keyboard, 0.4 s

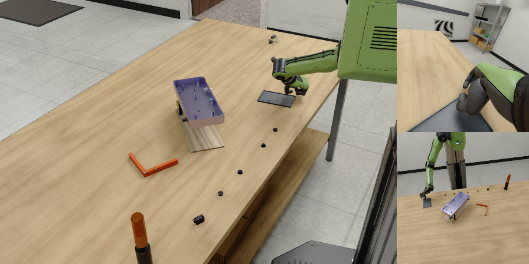R 382 919 1556, -7 93 37, 98 -1 20, 6, tips 18 32 106, 18 62 108, 6 44 74, -10 40 66. Base. Camera 937, -2 58 81, 100 4 0

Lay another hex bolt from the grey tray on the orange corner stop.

> a45 r5 s53 k4 e10 l1
